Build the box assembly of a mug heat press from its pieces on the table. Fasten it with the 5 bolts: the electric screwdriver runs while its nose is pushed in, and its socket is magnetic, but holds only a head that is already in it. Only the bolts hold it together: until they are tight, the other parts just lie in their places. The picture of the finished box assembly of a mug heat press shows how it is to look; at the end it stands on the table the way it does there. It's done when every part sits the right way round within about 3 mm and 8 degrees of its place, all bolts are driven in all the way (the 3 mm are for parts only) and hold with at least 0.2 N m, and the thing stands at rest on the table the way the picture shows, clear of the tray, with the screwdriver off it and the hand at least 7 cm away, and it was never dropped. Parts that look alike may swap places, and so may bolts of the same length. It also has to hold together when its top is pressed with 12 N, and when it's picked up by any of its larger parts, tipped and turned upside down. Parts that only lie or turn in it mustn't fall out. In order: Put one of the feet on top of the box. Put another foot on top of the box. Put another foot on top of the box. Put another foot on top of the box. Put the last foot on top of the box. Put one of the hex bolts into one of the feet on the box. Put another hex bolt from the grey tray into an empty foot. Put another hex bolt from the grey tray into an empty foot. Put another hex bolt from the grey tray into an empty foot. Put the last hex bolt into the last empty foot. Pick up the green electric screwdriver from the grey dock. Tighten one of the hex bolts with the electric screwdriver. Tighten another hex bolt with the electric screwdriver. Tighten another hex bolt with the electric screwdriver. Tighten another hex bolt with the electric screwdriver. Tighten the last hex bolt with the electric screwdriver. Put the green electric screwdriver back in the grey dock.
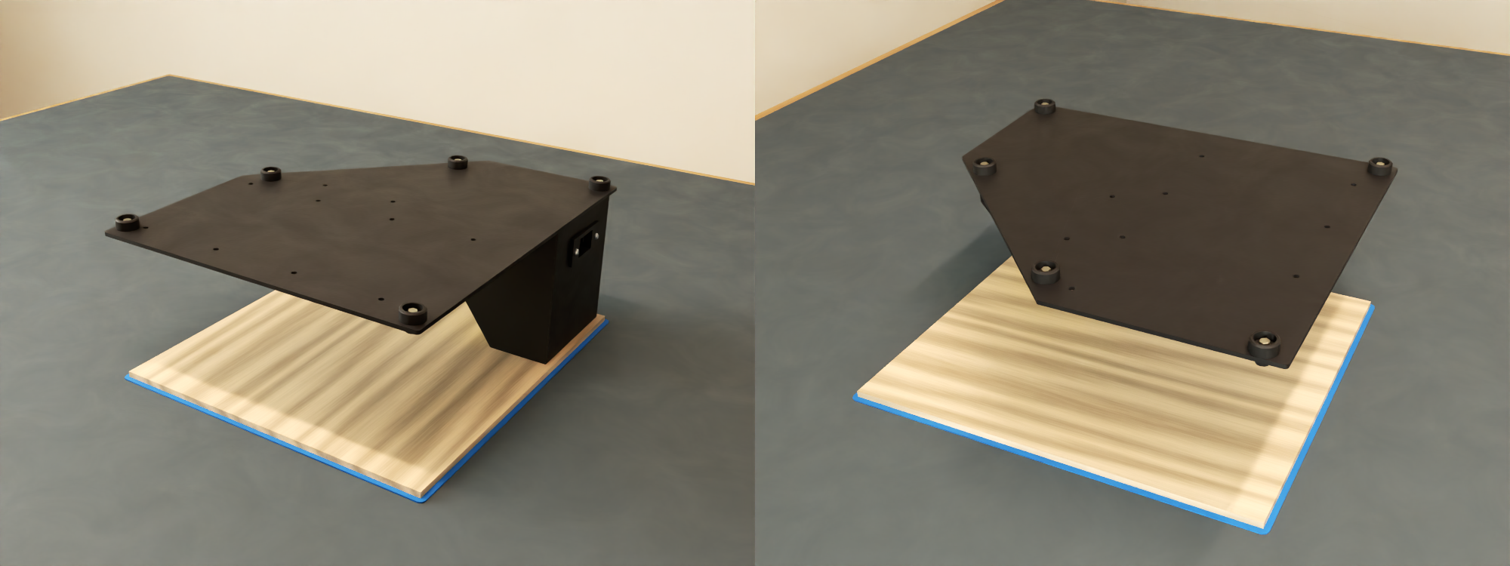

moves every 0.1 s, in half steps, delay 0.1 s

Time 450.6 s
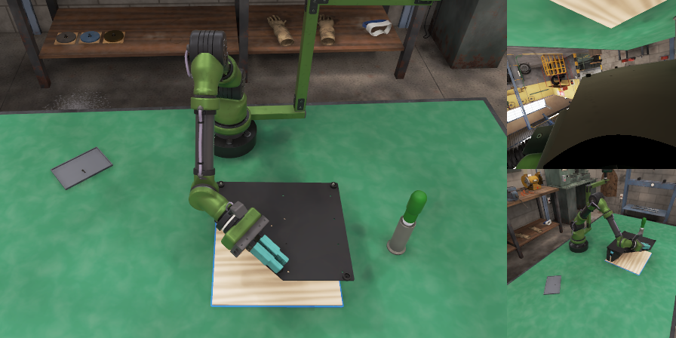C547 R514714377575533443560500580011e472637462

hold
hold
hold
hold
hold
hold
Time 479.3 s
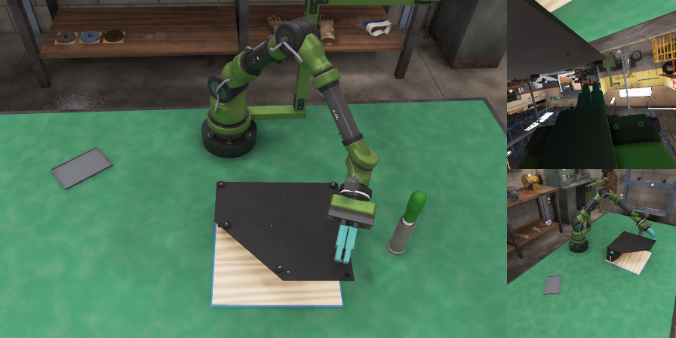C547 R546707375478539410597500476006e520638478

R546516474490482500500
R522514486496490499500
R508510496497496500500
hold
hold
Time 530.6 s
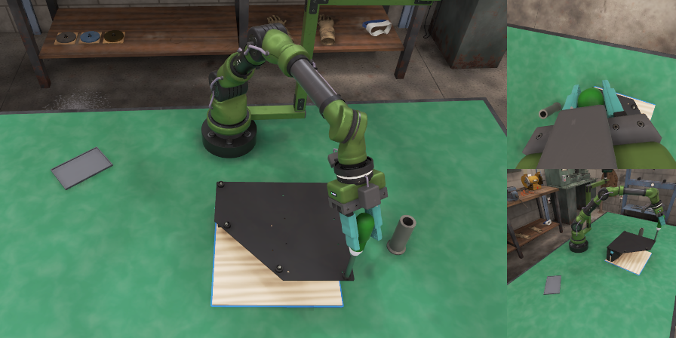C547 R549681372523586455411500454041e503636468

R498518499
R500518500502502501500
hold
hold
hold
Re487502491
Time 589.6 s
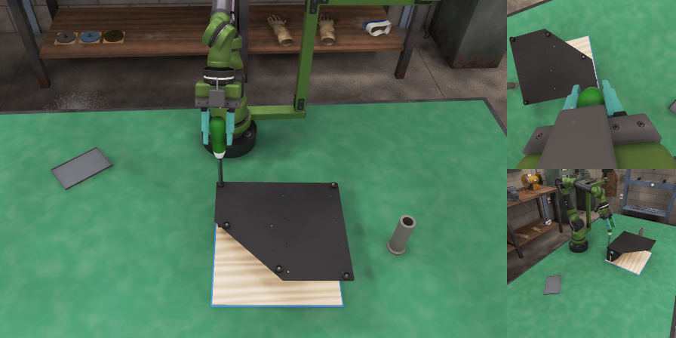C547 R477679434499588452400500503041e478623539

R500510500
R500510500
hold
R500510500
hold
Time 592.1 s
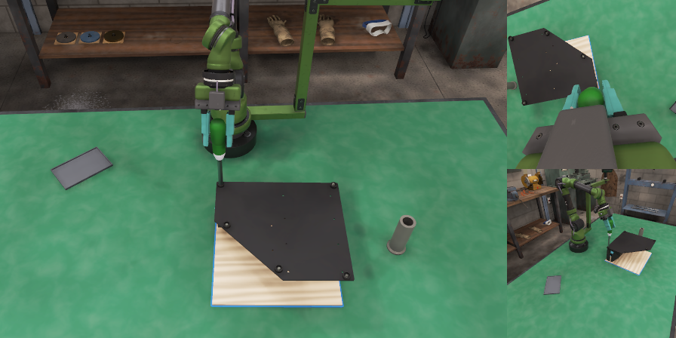C547 R477681434499588452400500502041e478623539

hold
R500512500
hold
R500512500
hold
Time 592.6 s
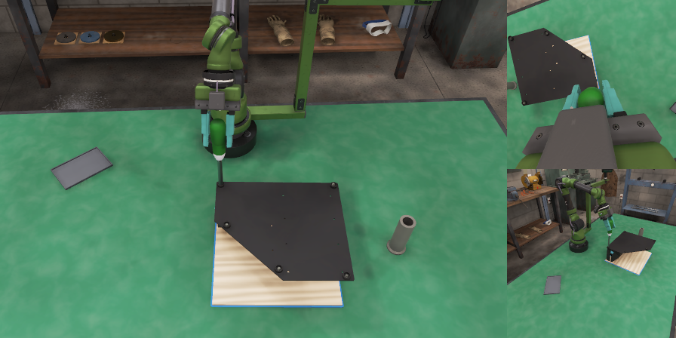C547 R477681434499588452400500503041e478623539

hold
hold
R500512500
hold
R500514500
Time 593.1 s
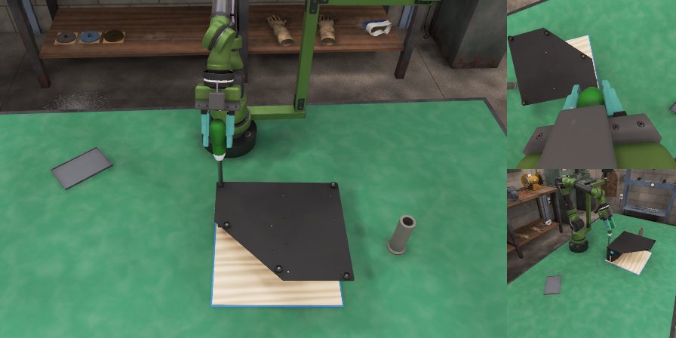C547 R477681434499588452400500503041e478623539

hold
R500512500
hold
hold
hold
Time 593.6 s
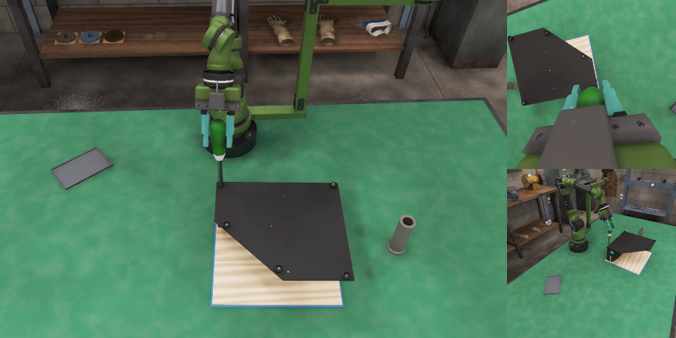C547 R477681434499588452400500502041e478623539

hold
R500512500
hold
hold
hold
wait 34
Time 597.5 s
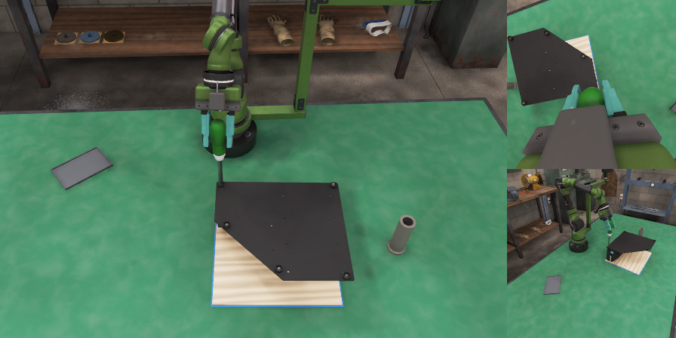C547 R477681434499588452400500503041e478623539

hold
hold
hold
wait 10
R500510500
R502504501
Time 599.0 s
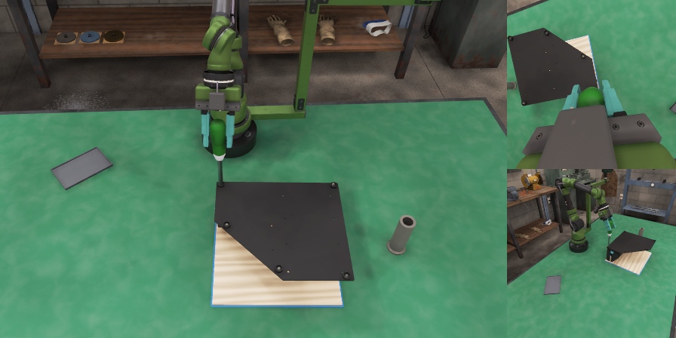C547 R477681434499588452400500503041e478623539

R504494501
R513482499500496500500
R524474497501492498500
R546462501501488496500
R565466502500482497500
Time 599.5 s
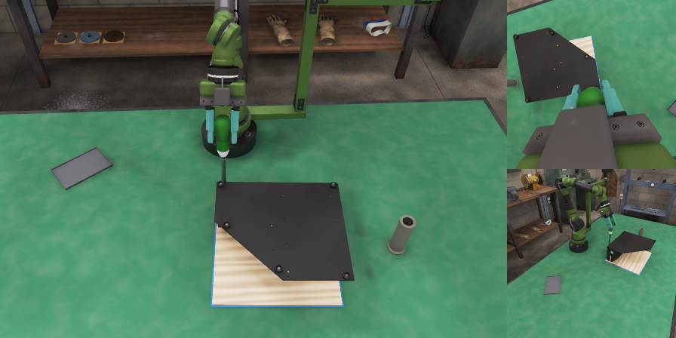C547 R481677434500588453400500499041e478623539

R586476503500474500500
R600486501500468500500
R607494498498466499500
R610498498498466499500
R613498497500466500500
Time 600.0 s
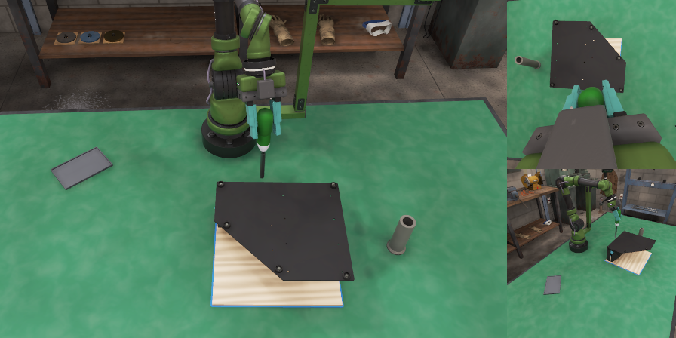C547 R506673434513588454404500472041e476622535

R614498498500466500500
R610498500500468500500
R606500502500468500500
R600504501500468497500
R592508499500472497500
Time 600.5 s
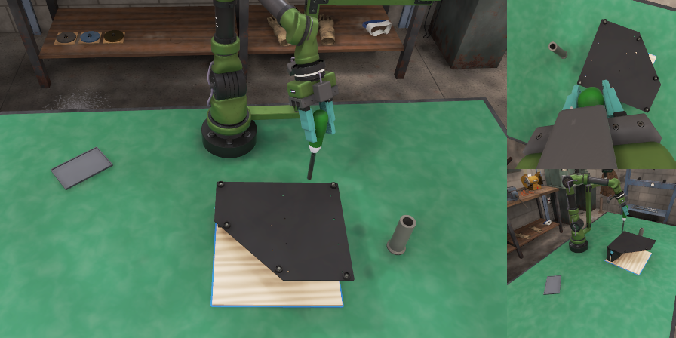C547 R536673434526588461417500444041e478619523

R572510500500478500500
R550510502500484500500
R529508501498490499500
R512506501
hold
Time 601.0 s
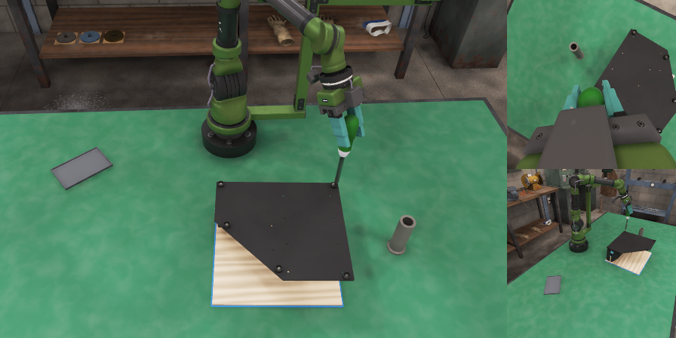C547 R551676434533588465427500432041e481618513

R500500500
hold
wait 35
R495500504
R488504506
R488506506
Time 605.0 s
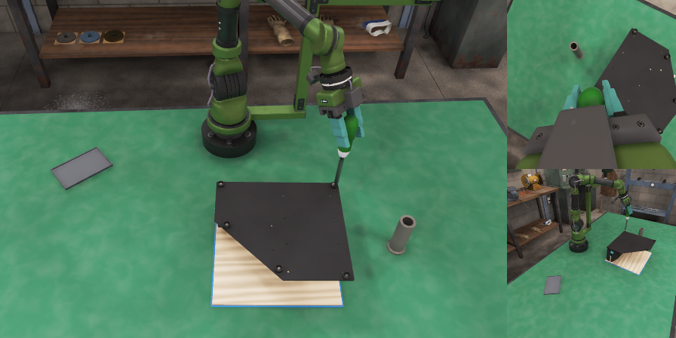C547 R551676435533588465427500432041e481618513

R495510504
R500508500
R500506500
hold
R500502500
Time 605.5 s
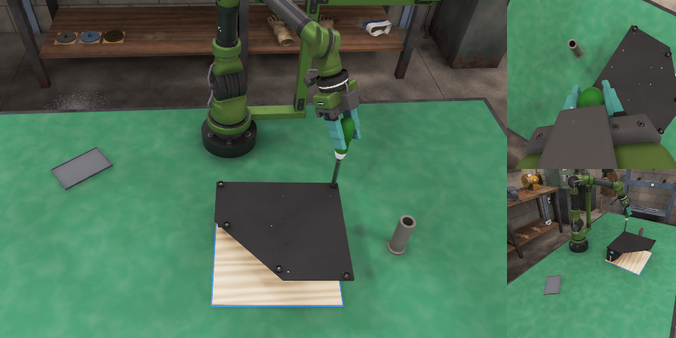C547 R550679435533588465427500432041e481618514

hold
R497502500
hold
R498502499
R501502498
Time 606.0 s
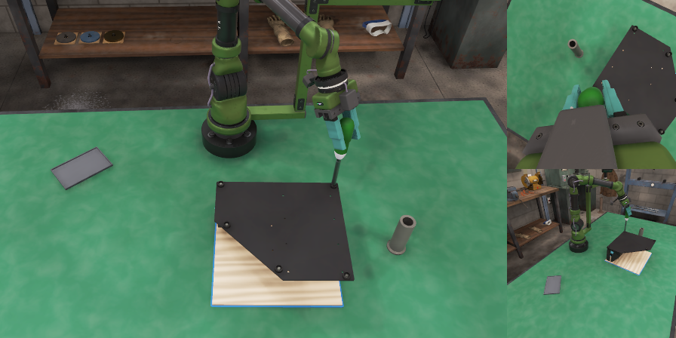C547 R549679435533588465427500432041e481618514

R503500500
hold
R500500503
hold
R498500503
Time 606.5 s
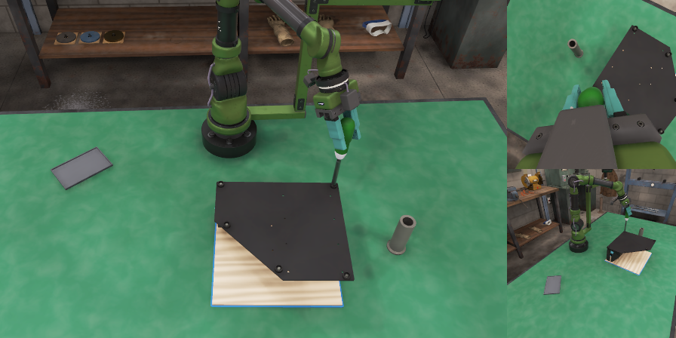C547 R550679435533588465427500432041e481618514

R497500500
R498500499
R501500496
R505500496
hold
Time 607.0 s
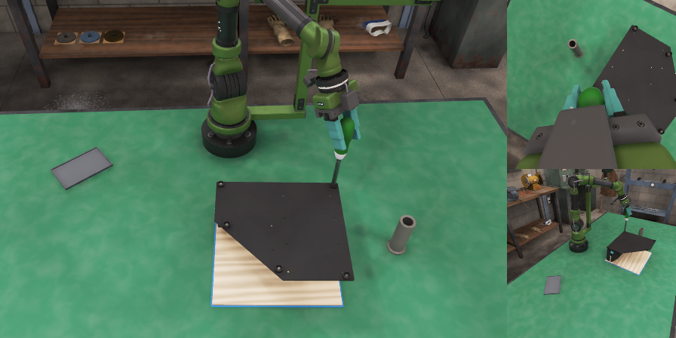C547 R550679435533588466427500432041e481618514

R504498501
R503498502
R502498504
R498500503
R497500500
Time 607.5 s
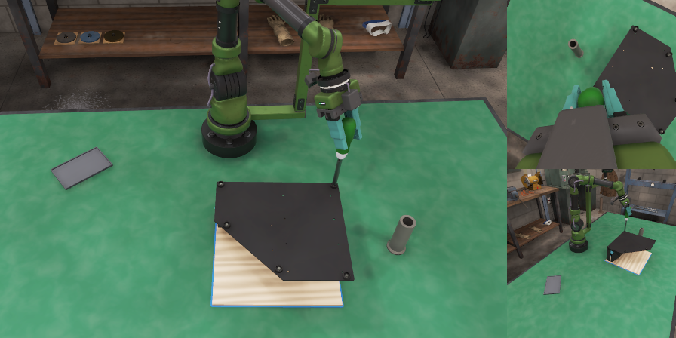C547 R550679436532588465427500432041e481618514

R497500498
R498500496
R501500496
R503500500
hold
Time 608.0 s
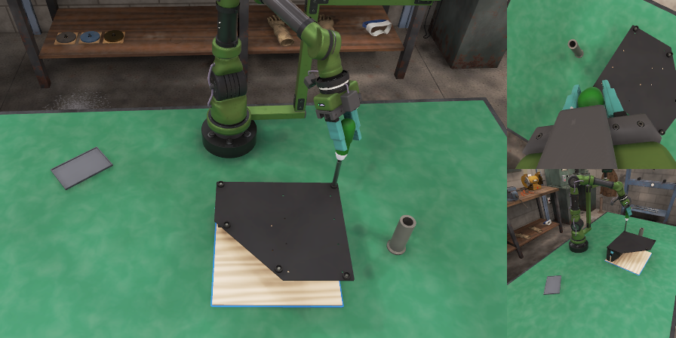C547 R550679435533588465427500432041e481618513

R500500503
hold
R500502500
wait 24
R500504500
R500508500
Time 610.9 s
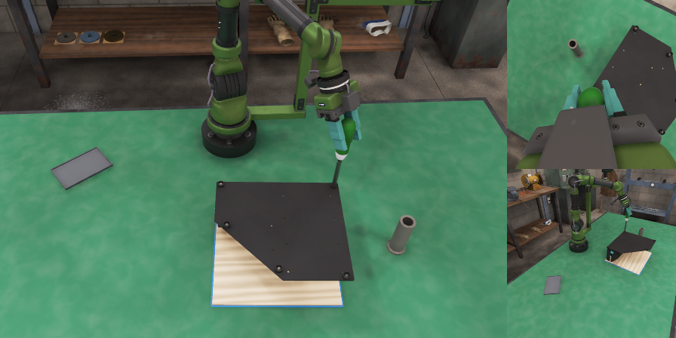C547 R550679435533588465427500432041e481618514

R500510500
hold
R500510500
hold
R500510500
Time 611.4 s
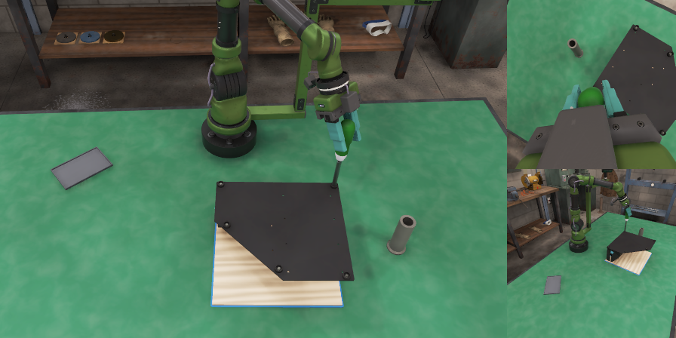C547 R550680435533588465427500432041e481618514

R500510500
R500510500
R500512500
hold
hold
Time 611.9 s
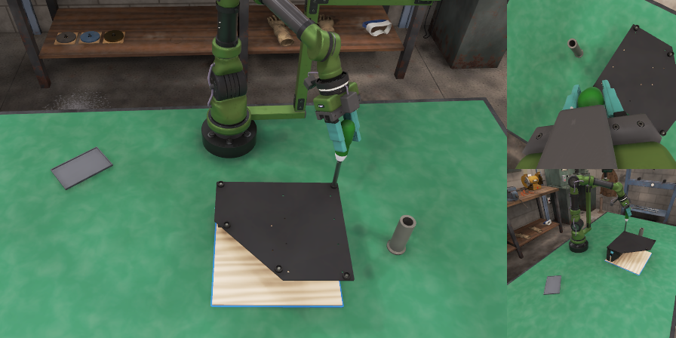C547 R550680435533588465427500432041e481618514

R500512500
hold
hold
R500512500
hold
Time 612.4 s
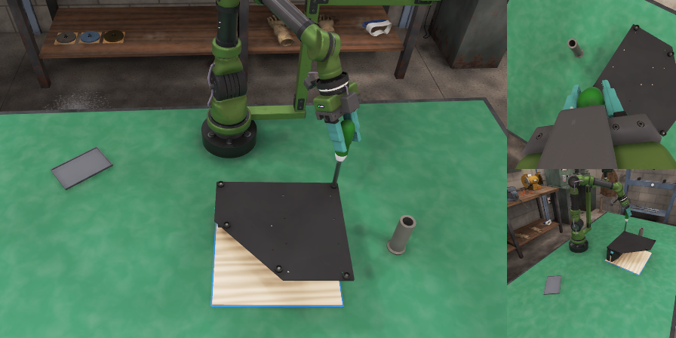C547 R550680435533588465427500432041e481618514

R500514500
hold
R500512500
hold
hold
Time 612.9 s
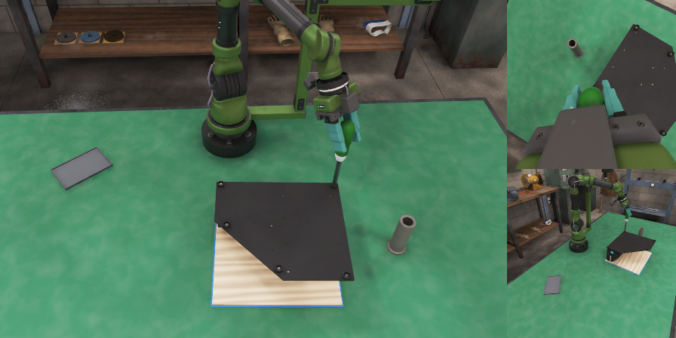C547 R550681435533588465427500432041e481618514

R500512500
hold
R500514500
hold
hold
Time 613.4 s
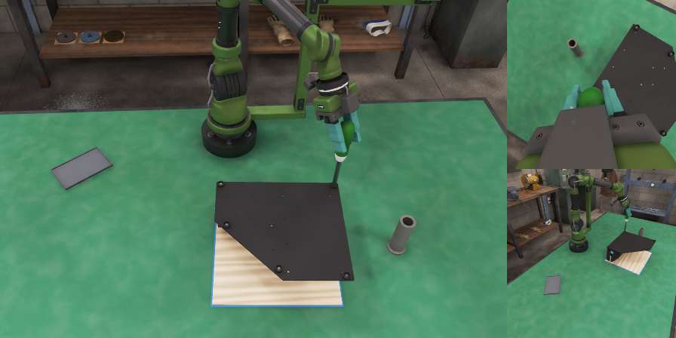C547 R550681435533588465427500432041e481618514

R500512500
hold
hold
R500512500
hold
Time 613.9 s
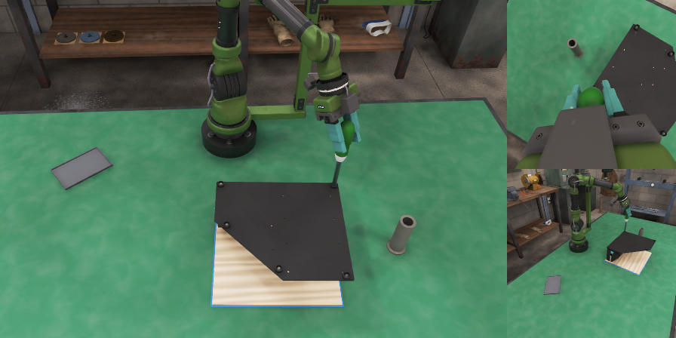C547 R550681435533588465427500432041e481618514

R500514500
hold
hold
R500512500
hold
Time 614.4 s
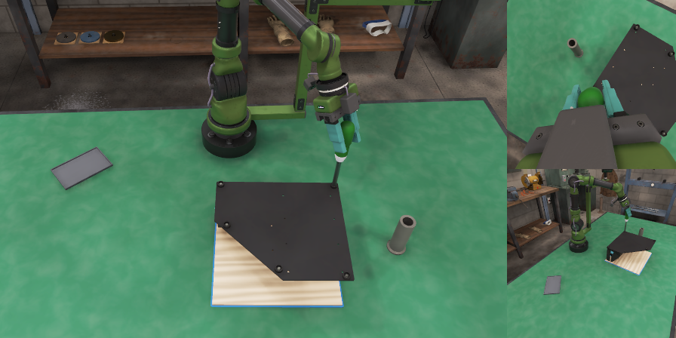C547 R550681435533588465427500432041e481618514

hold
R500512500
R500514500
hold
hold
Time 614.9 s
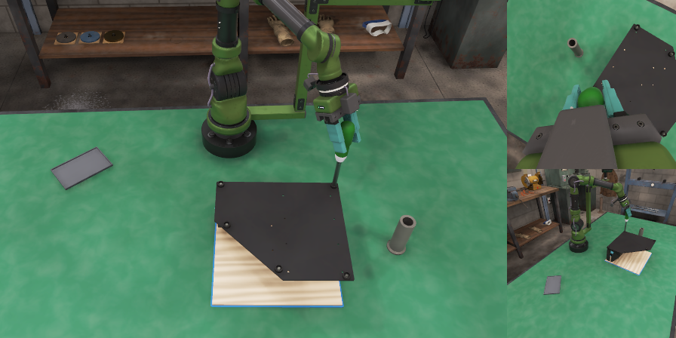C547 R550681435533588465427500432041e481618514

R500512500
hold
hold
hold
hold
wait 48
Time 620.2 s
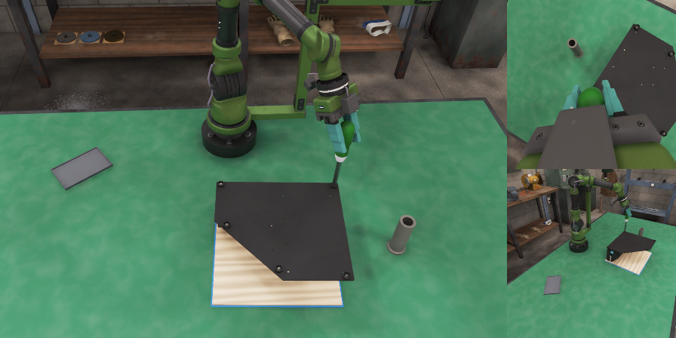C547 R550681435533588465427500432041e481618514

R500508500
R500500500
R505486496502498501500
R513476492502496501500
R533466484500490500500
R551464477498486496500
R566478466498480499500
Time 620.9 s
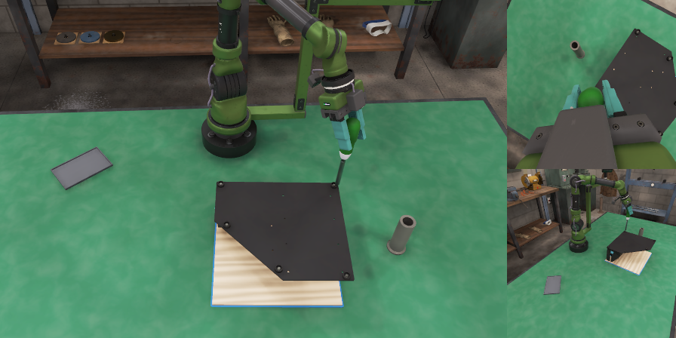C547 R554677434533588467430500429041e483618510

R579496458498476499500
R587506451500474500500
R590508446500472497500
R586510449500472497500
R580510457498476499500
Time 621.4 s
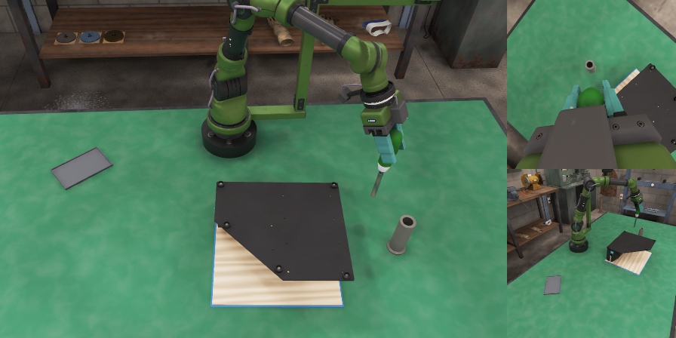C547 R575675422540588475447500415041e494623488

R569512466498480499500
R555514475498484499500
R538524481498488499500
R524538490500492500500
R513556495
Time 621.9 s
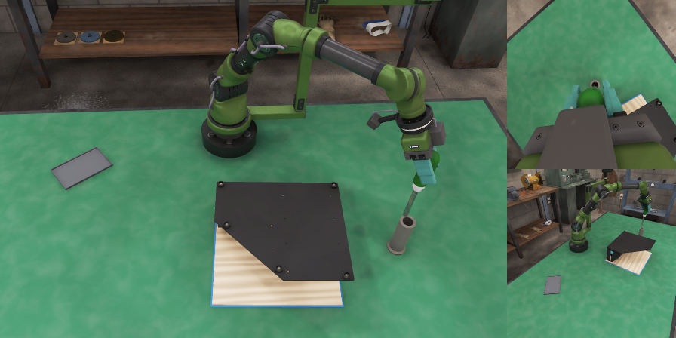C547 R592680413544588482463500407041e506634472

R507570500
R504574501
R502574501
R500562500
R500546500
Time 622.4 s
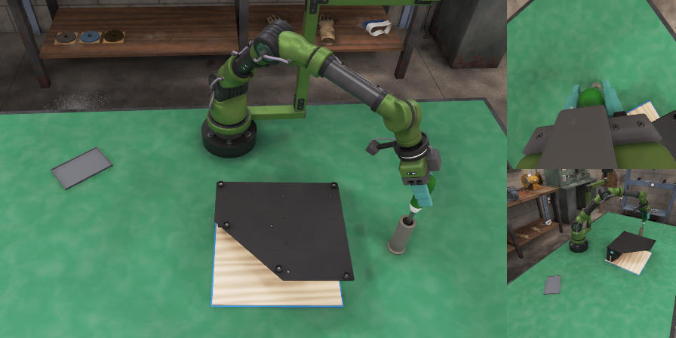C547 R594699413544588483464500407041e508637469

R500530500
R498518499
R498508499
hold
hold
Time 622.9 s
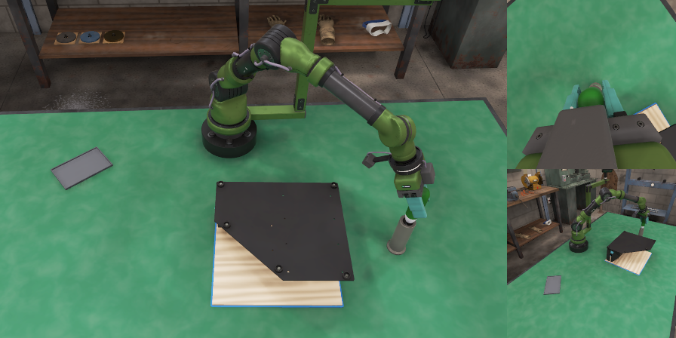C547 R594707413544588483464500407041e508638467

hold
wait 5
R499502502
R499506502
R500510500
R500510500
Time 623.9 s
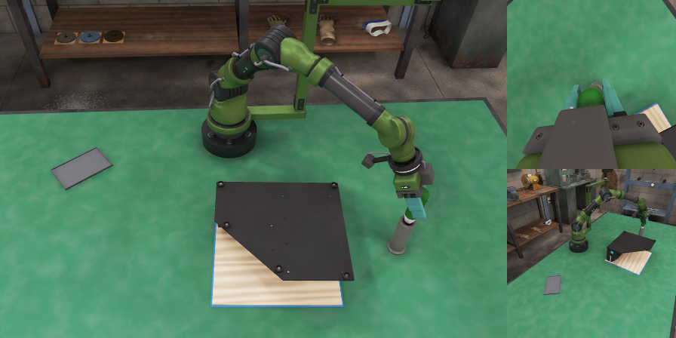C547 R594708413544588483464500407041e508638467

R500510500
R497508500
R497506500
hold
hold
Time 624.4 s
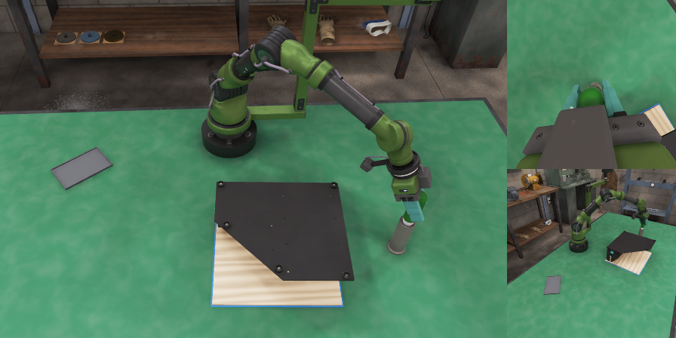C547 R594711413544588483464500407041e508639467

hold
hold
hold
hold
hold
hold
R500500500500500500522
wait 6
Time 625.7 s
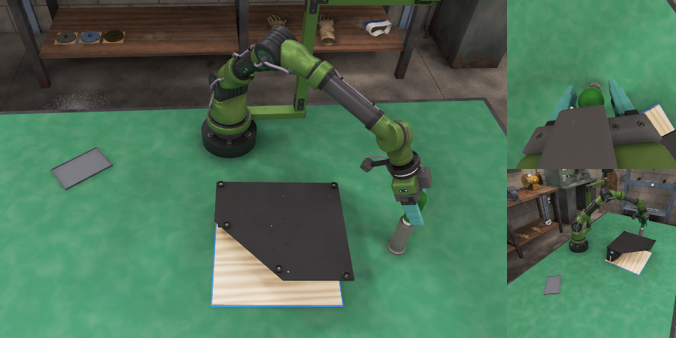C547 R594711413544588483464500407063e508639467

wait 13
R499496502
R493492503
R487478505
R483462507
R477452508
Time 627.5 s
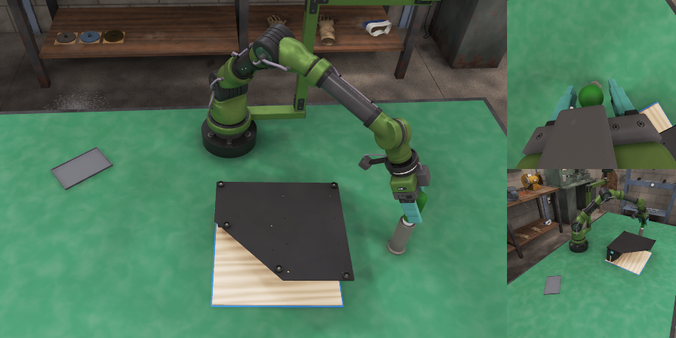C547 R592708413544588483464500407063e507637468

R474448509
R479456509
R485468507
R492482504
hold
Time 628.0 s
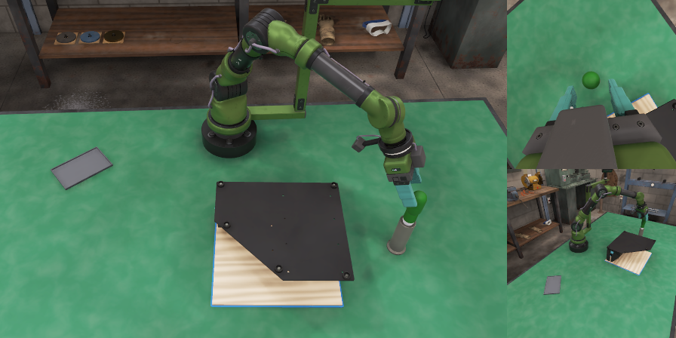C547 R587697416544588483464500407063e501632473

hold
hold
hold
hold
hold
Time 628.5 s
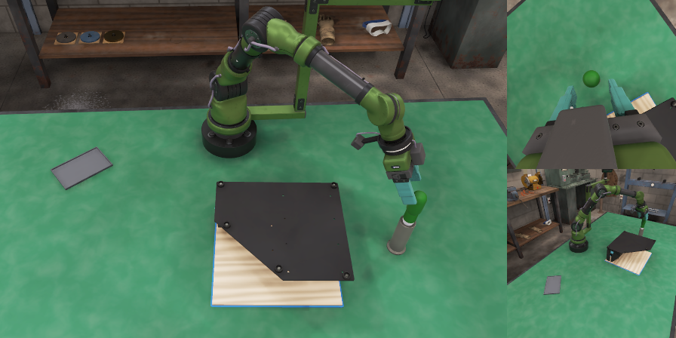C547 R586696416544588483464500407063e501632473

hold
hold
hold
hold
hold
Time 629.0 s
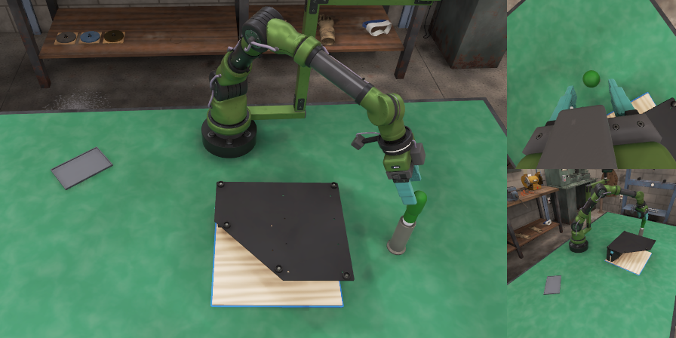C547 R586696416544588483464500407063e501632473

done
